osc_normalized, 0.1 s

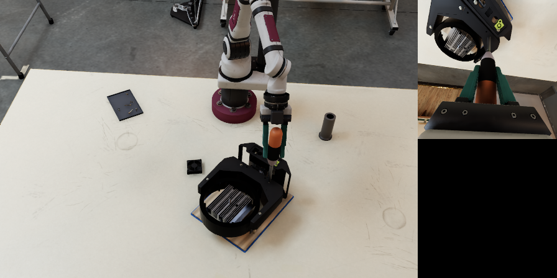R 439 127 252, 46 4 -89, -9 100 0, 35. Camera 1338 30 1267, -68 -6 -73, -9 100 0

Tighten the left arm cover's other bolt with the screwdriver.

[0.002, 0.001, -0.019, 0.000, 0.000, 0.000, 0.37]
